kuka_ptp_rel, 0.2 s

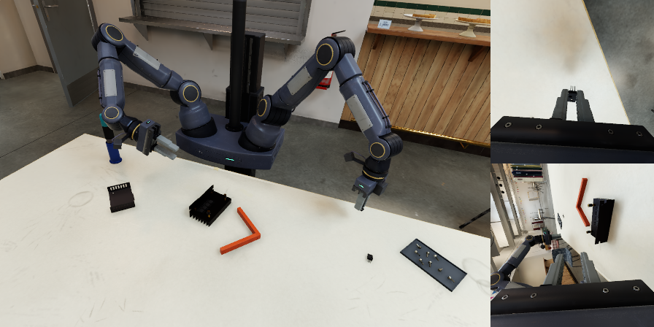R joints 34 37 37 110 40 49 -32, 430 -44 931, 1 94 -34, 0 -34 -94, 28. L joints 35 24 -22 89 -3 52 5, 323 577 829, 0 -1 -100, -85 53 0, 13. Torso joints 430. Base. Camera 1065 396 1420, -78 -24 -57, -33 94 6

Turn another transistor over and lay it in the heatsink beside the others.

L: PTP_REL {A1 -1.25, A2 -1.55, A3 0.97, A4 0.46, A5 2.03, A6 5.25, A7 1.78}
L: GRIP(8.4)
